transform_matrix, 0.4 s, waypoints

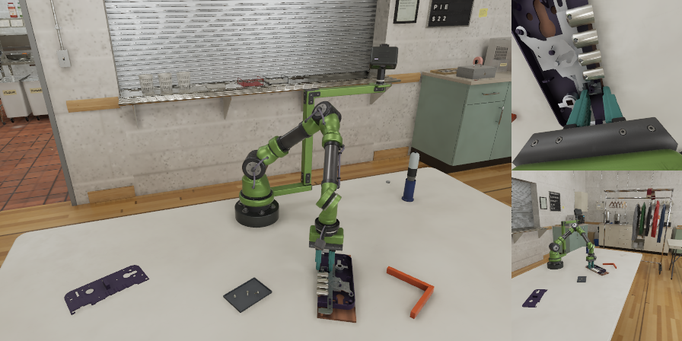R 375 96 24, 0 0 -100, -48 -88 0, 26. Camera 1160 -344 725, -88 26 -40, 29 96 -2
matrix: 0.878 -0.479 -0.001 0.375 -0.479 -0.878 0.002 0.096 -0.002 -0.001 -1.000 0.024; gripper: 0.026

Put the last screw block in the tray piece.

matrix: 0.880 -0.475 -0.001 0.375 -0.475 -0.880 0.001 0.096 -0.002 0.000 -1.000 0.053
